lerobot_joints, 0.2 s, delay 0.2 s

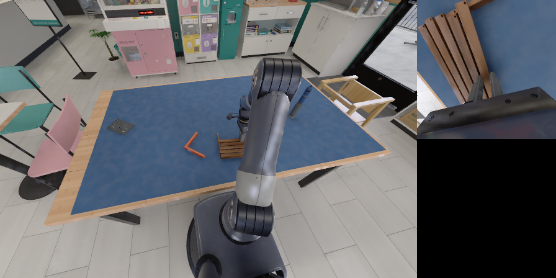R joints 20 46 86 -2 60 -103, 458 -153 35, -21 4 -98, 97 -10 -21, 18. Torso joints 430. Base. Camera 14 138 687, 59 -12 -80, -20 -98 0
{"j1.pos": 20.1, "j2.pos": 45.8, "j3.pos": 86.1, "j4.pos": -2.2, "j5.pos": 59.5, "j6.pos": -102.5, "grip.pos": 16, "t1.pos": 430.0, "forward.pos": 0.0, "left.pos": 0.0, "turn_left.pos": 0.0}

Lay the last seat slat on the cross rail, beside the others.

{"j1.pos": 20.1, "j2.pos": 45.8, "j3.pos": 86.2, "j4.pos": -2.2, "j5.pos": 59.4, "j6.pos": -102.5, "grip.pos": 30, "t1.pos": 430.0, "forward.pos": -0.1, "left.pos": 0.1, "turn_left.pos": 0.0}
